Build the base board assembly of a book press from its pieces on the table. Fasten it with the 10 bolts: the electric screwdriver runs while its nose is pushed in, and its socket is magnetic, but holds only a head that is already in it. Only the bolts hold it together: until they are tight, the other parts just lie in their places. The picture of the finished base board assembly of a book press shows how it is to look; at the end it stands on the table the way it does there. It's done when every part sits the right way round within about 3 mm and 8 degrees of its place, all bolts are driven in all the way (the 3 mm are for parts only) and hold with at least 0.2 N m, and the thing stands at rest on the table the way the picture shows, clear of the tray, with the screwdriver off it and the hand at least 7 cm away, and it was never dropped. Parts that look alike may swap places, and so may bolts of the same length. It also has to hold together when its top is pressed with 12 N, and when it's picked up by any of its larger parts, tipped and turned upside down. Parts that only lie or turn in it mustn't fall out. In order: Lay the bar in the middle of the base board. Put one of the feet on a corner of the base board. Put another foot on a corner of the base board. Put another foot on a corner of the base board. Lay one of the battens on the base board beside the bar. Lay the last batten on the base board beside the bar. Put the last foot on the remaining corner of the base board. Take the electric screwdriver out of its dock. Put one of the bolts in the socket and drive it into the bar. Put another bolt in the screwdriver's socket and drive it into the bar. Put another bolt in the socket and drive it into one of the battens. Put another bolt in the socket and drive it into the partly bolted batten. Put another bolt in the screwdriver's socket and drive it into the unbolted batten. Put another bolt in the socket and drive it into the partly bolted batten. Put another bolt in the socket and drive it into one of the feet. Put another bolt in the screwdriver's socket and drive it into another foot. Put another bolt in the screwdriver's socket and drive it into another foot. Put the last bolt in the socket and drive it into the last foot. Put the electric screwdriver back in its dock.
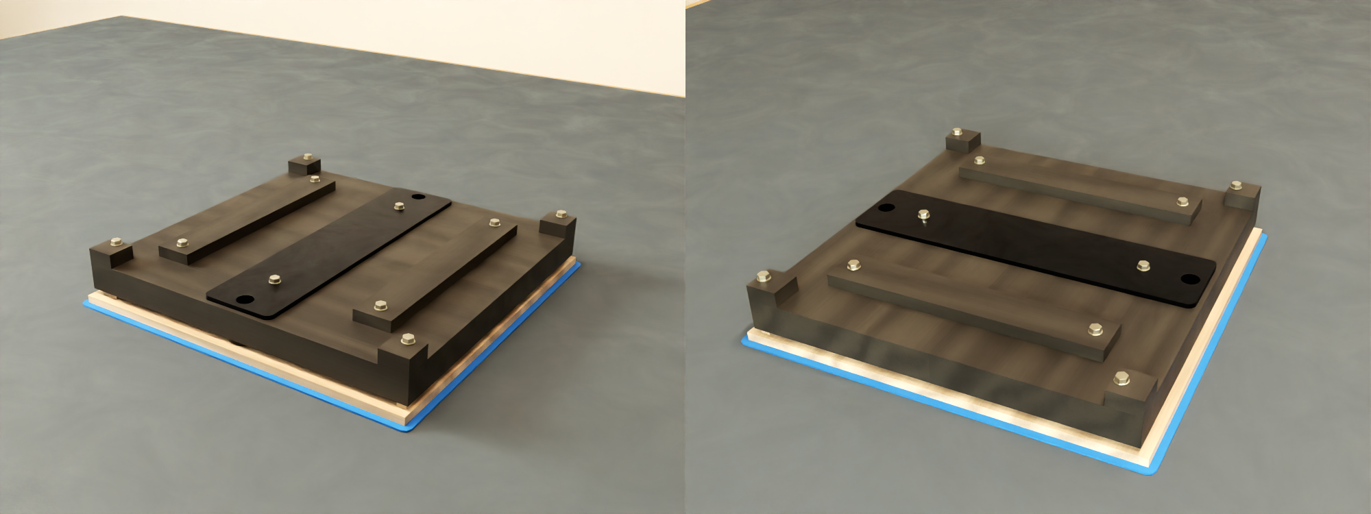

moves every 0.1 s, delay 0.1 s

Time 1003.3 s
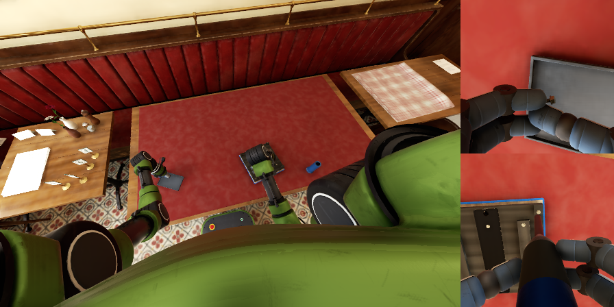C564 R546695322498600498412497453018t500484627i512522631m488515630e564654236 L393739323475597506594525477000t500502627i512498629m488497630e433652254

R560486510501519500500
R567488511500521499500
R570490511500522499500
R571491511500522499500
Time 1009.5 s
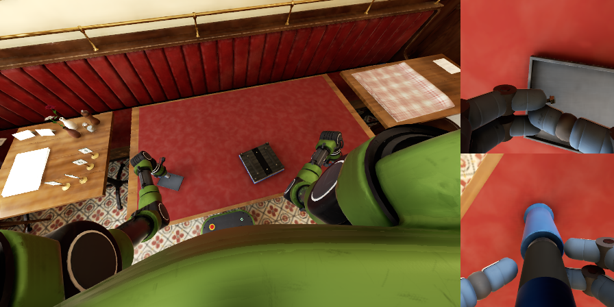C564 R638716339498600501414498551035t500474629i512531633m488520629e572652279 L393738322475597506594526477000t500502627i512498629m488497630e433652254

Rm500507502
Rm500496500
R500500499t500499500m500492500
hold
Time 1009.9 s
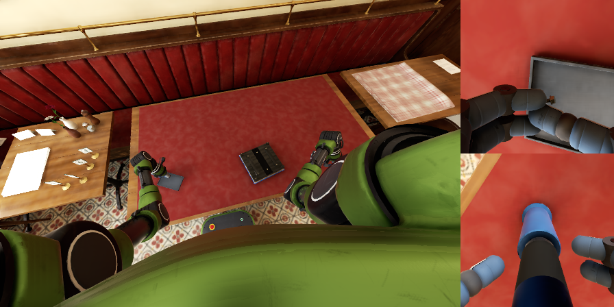C564 R638716339498600501414498551057t500465633i512535635m488541635e572652278 L393739322475597506594526477000t500502627i512498629m488497630e433652253

hold
hold
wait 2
R500497499
R499487499
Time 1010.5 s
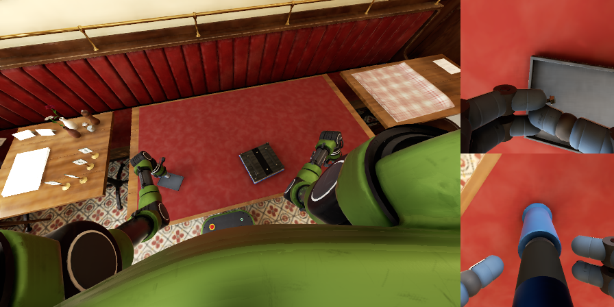C564 R638716339498600501414498551055t500464633i512535635m488535635e572652279 L393738322475597506594526477000t500502627i512498629m488497630e433652254

R499475499
R499463499
R500455499
R500449498
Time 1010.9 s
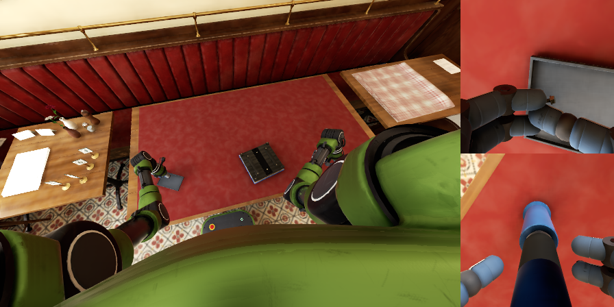C564 R637709339498600501414498551055t500464633i512535635m488535635e572652278 L393738322475597506594526477000t500502627i512498629m488497630e433652253

R500447498
R500452499
R500461499
R500475499
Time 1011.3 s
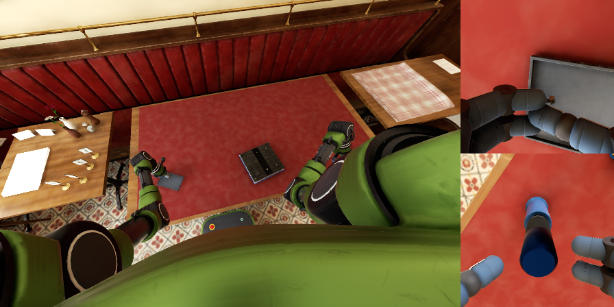C564 R638695339499600501414498551055t500464633i512535635m488535635e572652279 L393738322475597506594526477000t500502627i512498629m488497630e433652254

hold
hold
hold
hold
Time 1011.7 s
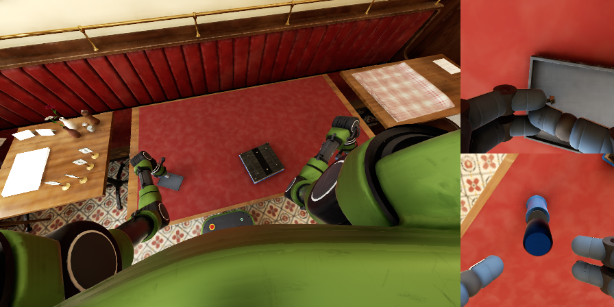C564 R638689339498600501414498551055t500464633i512535635m488535635e573651280 L393738322475597506594526477000t500502627i512498629m488497630e433652253

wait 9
Rt500502498i500498498m500498498
R497498496t500503499i500498499m500497499
R494497491t500510497i500493498m500493498
R488507482t500515494i500489497m500489497
R482522473500500499500t500514494i500489497m500489497
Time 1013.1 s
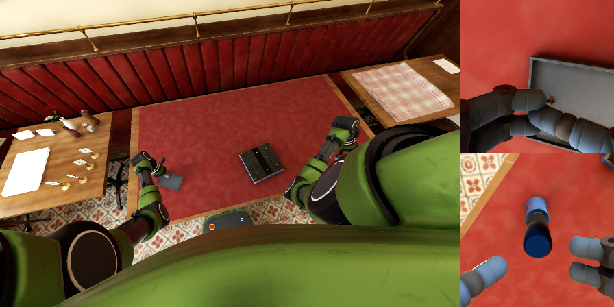C564 R637689338498600501414498551044t500470631i512531633m488531633e573652279 L393738322475597506594526477000t500502627i512498629m488497630e433652253

R478536468t500494499i500503498m500503498
R476544465499500498500t500489502
R479542469
R482536474
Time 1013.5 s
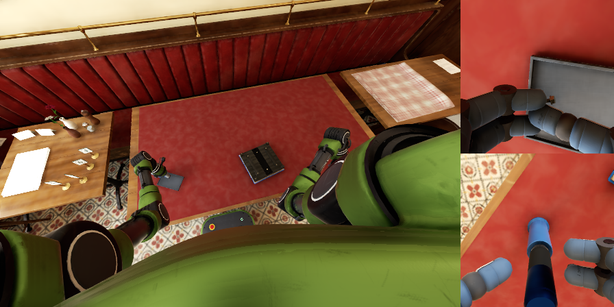C564 R630701328500600500414500551045t500469629i512531631m488531631e564655268 L393738322475597506594526477000t500502627i512498629m488497630e433652254

R488525482
hold
R497506495
hold
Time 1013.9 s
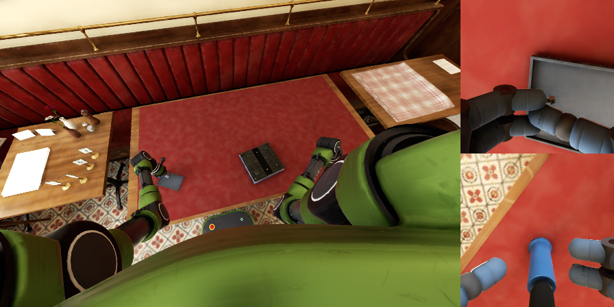C564 R627707323500600500414500551048t500467630i512532631m488532631e561656263 L393738323475597506594526477000t500502627i512498629m488497630e433652254

hold
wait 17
R505502506501500500500
R511506515502500501500
R518510524
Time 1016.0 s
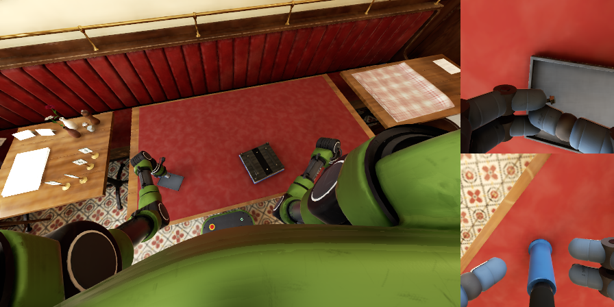C564 R627707323500600500414500551048t500467630i512532631m488532631e561656263 L393738323475597506594526477000t500502627i512498629m488497630e433652254

R522513529503501501500
R521512529
R519510526
R514508521
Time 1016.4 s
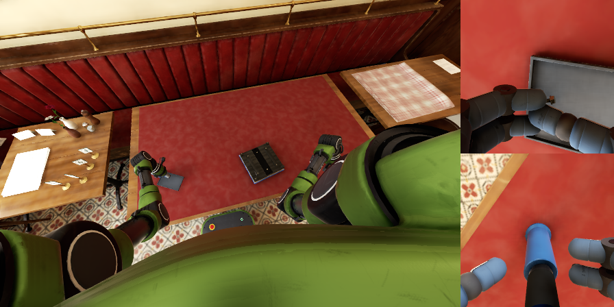C564 R633711332499600502414498552048t500467630i512532631m488532631e566655270 L393738322475597506594526477000t500502627i512498629m488497630e433652254

R511506517
R507506512
R504507507
R502507503
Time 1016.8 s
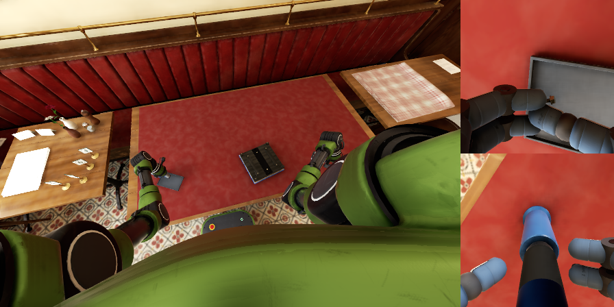C564 R637714338499600503414498552048t500467630i512532631m488532631e570653276 L393738322475597506594526477000t500502627i512498629m488497630e433652253

R501507501
R500505499
R500503499t500503500i500498500m500497500
Rt500511500i500489500m500489500
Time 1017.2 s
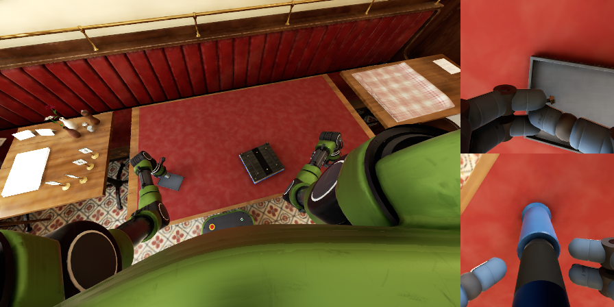C564 R637716339499600503414498552048t500467630i512532631m488532631e571652277 L393738322475597506594526477000t500502627i512498629m488497630e433652253

Rt500512500i500488500m500488500
Rt500512500i500488500m500488500
Rt500502499i500499499m500499499
Rt500508495i500494497m500494497
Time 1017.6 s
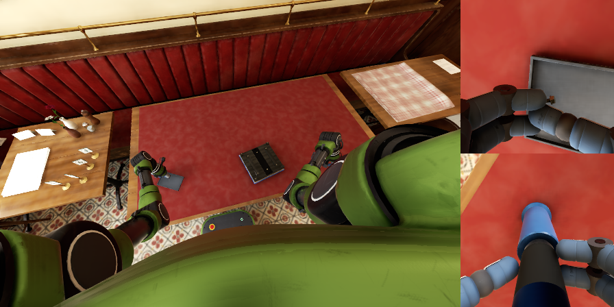C564 R637716339499600503414498552026t500479630i512522631m488521631e571652277 L393738322475597506594526477000t500502627i512498629m488497630e433652254

Rt500515490i500488494m500489494
Rt500521486i500483492m500484492
hold
Ri500484492m500485493
Rt500519487
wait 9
R499497499
R499490499
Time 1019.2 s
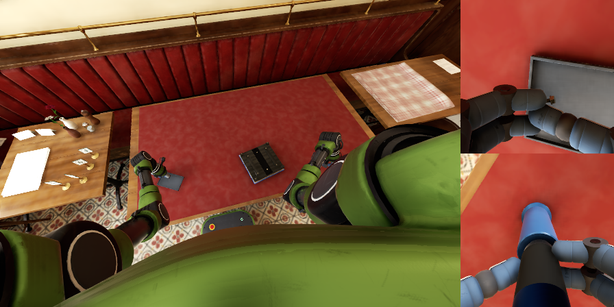C564 R637716339499600503414498552020t500482628i512519630m488518629e571652277 L393738322475597506594526477000t500502627i512498629m488497630e433652254

R499480499
R499467499
R499458498499500499500
R499454498
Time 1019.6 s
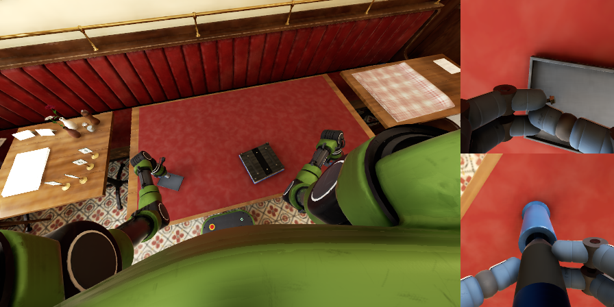C564 R637710339499600503414498552020t500482628i512519630m488518630e571653277 L393738322475597506594526477000t500502627i512498629m488497630e433652253

R499453499
R499452499499500500500
R499453499498500500500
R499455498
